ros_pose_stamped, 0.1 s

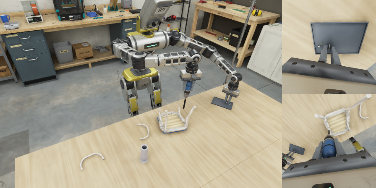R 477 43 278, 0 0 -100, -34 -94 0, 35. L 471 492 15, 1 -3 -100, -95 -30 0, 13. Base. Camera 1139 -628 907, -71 38 -60, 46 89 2
right_pose: {position: {x: 0.4766, y: 0.0433, z: 0.2780}, orientation: {x: -0.985, y: 0.173, z: 0.002, w: 0.001}}
right_gripper: {position: 0.0346}
left_pose: {position: {x: 0.4711, y: 0.4922, z: 0.0153}, orientation: {x: 0.807, y: -0.590, z: 0.014, w: 0.010}}
left_gripper: {position: 0.0127}
base: {forward: 0.0000, left: 0.0000, turn_left: 0.000}

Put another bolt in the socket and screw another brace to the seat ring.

right_pose: {position: {x: 0.4764, y: 0.0433, z: 0.2789}, orientation: {x: -0.985, y: 0.173, z: 0.002, w: 0.001}}
right_gripper: {position: 0.0248}
left_pose: {position: {x: 0.4711, y: 0.4922, z: 0.0213}, orientation: {x: 0.807, y: -0.591, z: 0.014, w: 0.010}}
